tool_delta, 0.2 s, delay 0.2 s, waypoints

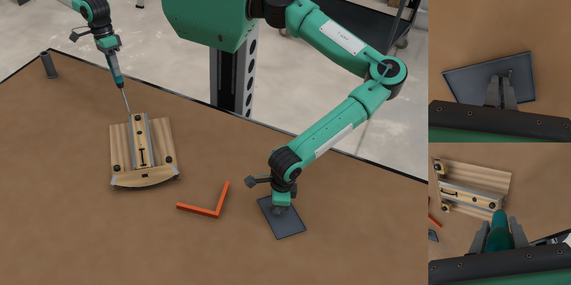R -336 825 1109, 18 94 -29, -50 34 80, 34. L 184 1019 686, 0 100 0, 8 1 100, 5. Base. Camera 1034, 0 73 69, 100 0 0

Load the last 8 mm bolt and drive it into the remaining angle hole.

R500500499499500500467 L500500500500499500499 B500499500
